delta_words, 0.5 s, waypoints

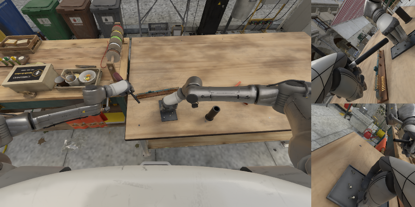R 78 672 361, 0 100 0, -100 0 -10, 1, tips 18 38 122, 19 64 124, 7 47 80, -11 44 71. L -145 610 458, 27 87 41, -80 44 -40, 0, tips 23 -67 114, 22 -45 68, 6 -43 69, -10 -39 64. Base. Head 0 58. Camera 682, 0 85 53, 100 0 0

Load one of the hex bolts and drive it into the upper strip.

R down 5 near 1 tipaway 0 close 1t500503500i500497499m500500500r500500500 L up 1 tipaway 0t501497498i500498496m500492496r499493493 B500500500
